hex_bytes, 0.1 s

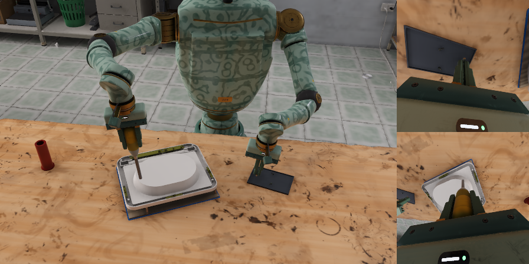R -193 680 847, 8 100 -2, -99 8 -13, 33. L 211 900 965, -10 99 4, -95 -11 29, 2. Base. Camera 937, 0 60 80, 100 0 0

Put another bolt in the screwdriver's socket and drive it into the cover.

7BD70A7A7869816803FFF8078097F37C67F068EFFF800800800
